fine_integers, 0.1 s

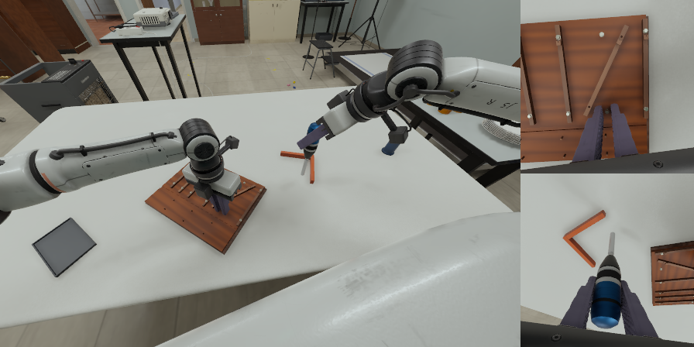R 460 -285 182, 51 18 -84, -33 95 0, 37. L 418 -5 36, 0 1 -100, -70 -71 -1, 14. Base. Head -20 50. Camera 143 -26 499, 60 -22 -77, -34 -94 0
45976,-28510,18151,-4244,25364,1258,3745,41806,-545,3582,-28975,11943,-15,1396,0,0,0,-3480,8743

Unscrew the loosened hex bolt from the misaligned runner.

45974,-28501,18290,-4245,25359,1254,2744,41798,-522,3600,-29049,11989,-21,0,2,7,0,-3478,8744
